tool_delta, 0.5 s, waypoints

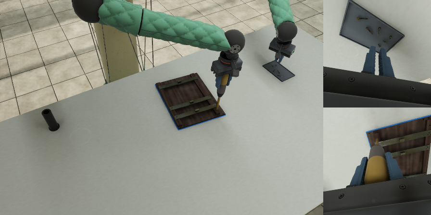R 248 772 793, 0 100 0, -94 0 -35, 35. L 605 886 1089, 20 95 22, -74 0 67, 9. Base. Camera 966, -1 76 65, 100 1 0

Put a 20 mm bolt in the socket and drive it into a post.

R500500506500500500490 L500500500500500500501 B500500500
